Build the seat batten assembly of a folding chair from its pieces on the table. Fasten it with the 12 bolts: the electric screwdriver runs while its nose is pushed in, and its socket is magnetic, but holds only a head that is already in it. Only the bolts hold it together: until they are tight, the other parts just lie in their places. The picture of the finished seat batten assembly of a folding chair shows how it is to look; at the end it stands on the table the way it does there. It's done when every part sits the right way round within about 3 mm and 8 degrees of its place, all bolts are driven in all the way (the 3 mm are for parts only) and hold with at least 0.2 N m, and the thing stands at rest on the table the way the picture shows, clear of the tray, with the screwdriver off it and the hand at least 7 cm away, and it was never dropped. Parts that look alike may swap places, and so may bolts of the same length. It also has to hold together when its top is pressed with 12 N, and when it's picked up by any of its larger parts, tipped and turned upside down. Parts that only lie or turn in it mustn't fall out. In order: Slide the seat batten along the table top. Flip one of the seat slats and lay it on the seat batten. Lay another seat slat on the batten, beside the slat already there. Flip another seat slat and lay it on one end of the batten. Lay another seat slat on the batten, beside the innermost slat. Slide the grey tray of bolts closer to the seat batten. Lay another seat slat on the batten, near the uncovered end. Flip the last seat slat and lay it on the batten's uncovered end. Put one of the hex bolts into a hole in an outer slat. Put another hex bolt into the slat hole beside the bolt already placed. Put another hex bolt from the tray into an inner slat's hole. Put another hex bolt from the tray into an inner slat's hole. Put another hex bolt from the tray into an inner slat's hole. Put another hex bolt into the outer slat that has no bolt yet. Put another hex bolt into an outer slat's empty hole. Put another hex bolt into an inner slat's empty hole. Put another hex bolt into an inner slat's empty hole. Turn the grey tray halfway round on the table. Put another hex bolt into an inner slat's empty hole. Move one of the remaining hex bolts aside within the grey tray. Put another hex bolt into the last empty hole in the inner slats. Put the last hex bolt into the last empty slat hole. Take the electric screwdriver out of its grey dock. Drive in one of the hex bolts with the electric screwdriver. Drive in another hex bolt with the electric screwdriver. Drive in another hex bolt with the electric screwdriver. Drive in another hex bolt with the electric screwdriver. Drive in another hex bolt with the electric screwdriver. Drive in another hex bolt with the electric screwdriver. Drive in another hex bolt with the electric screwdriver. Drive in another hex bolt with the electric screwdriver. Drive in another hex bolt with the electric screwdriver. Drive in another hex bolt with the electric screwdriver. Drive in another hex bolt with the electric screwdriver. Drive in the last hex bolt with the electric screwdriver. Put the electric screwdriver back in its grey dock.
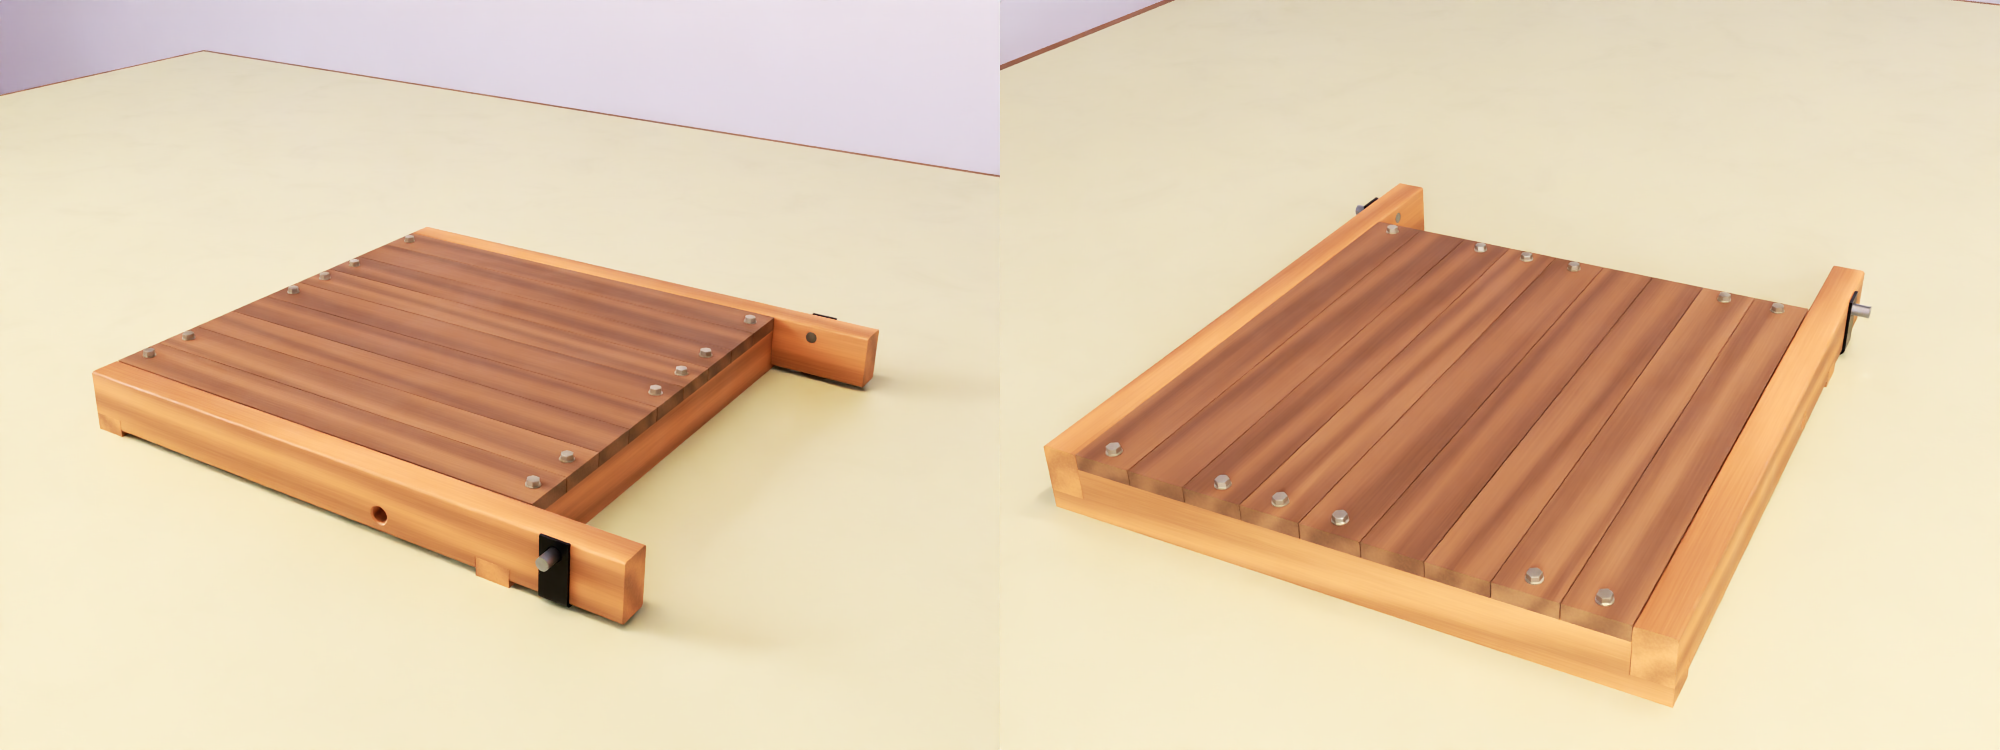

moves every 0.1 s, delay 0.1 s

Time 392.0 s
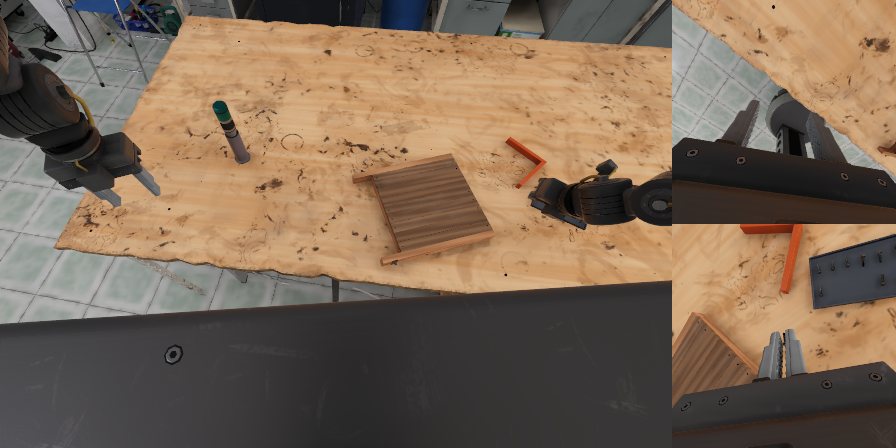C565 R620657343503585553588523458006e653559270 L406618319500600500595500532060e356536289

R444488497489497513500
R443491496489497511500
R443495497489497507500
R444498499489498503500
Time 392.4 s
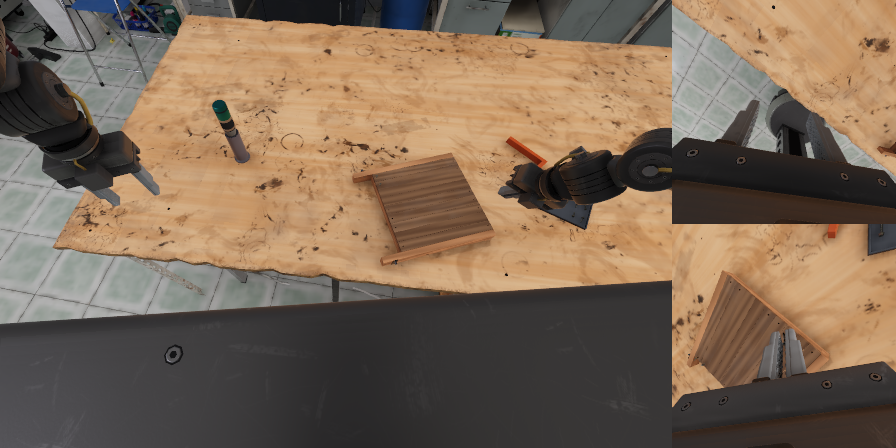C565 R596652342486591539585531458006e648559282 L406617319500600500595500532060e356535288

R446501499489499499500e467501554
R448503497489499497500
R449505496489499495500
R449508495489499495500
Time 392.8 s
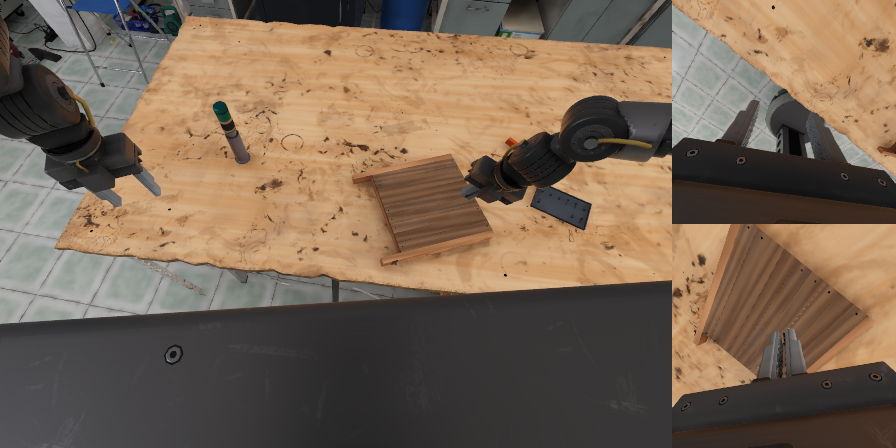C565 R574654341486596524586523456006e632561304 L406619319500600500595500532060e357536288

R450510498490499495500
R450513500490499495500e441506544
R451515500490499496500
R454516500490499496500
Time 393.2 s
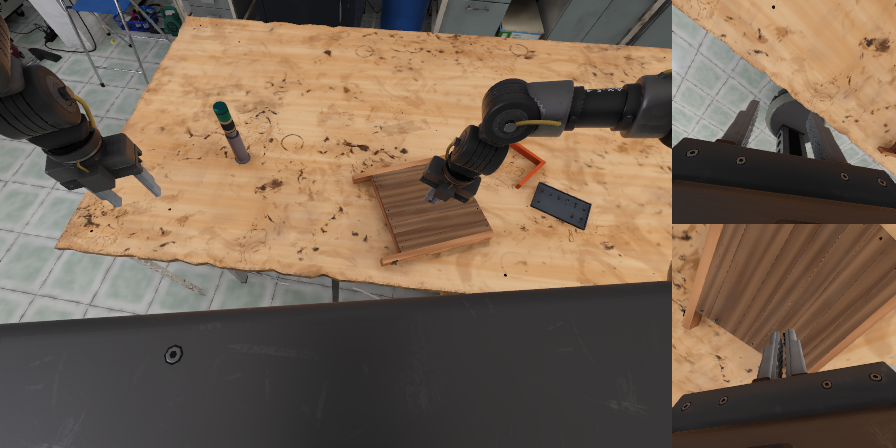C565 R553658340493599509588510454006e608564323 L406618319500600500595500532060e356536288

R459517498491499496500
R467516499494499497500
R477514499496499498500
R487511500
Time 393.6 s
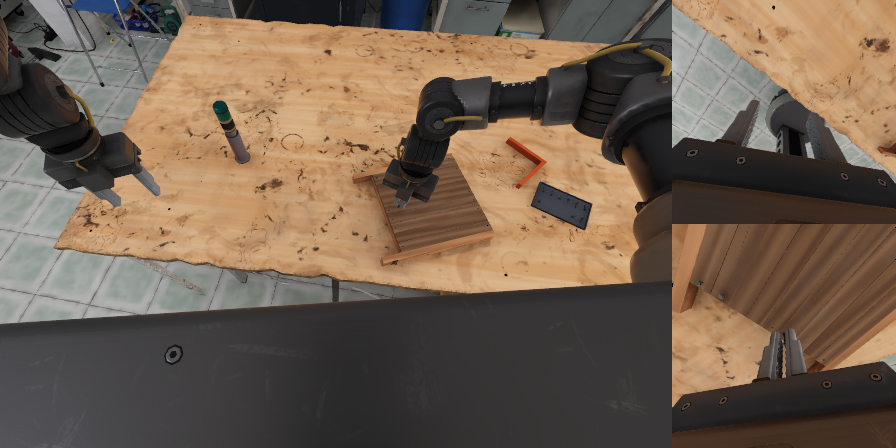C565 R537665340498600498589501455006e590569329 L406618319500600500595500532060e357536288

R495507500499500500500
R499504499
hold
R500500500
